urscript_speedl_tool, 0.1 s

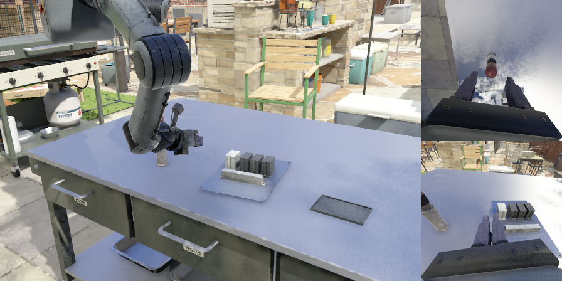R -57 449 1169, 46 38 80, 89 -21 -41, 9. L -198 345 1339, 0 100 1, 70 0 72, 62. Base. Camera 601, -1 36 93, 100 3 0

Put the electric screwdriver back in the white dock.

halt
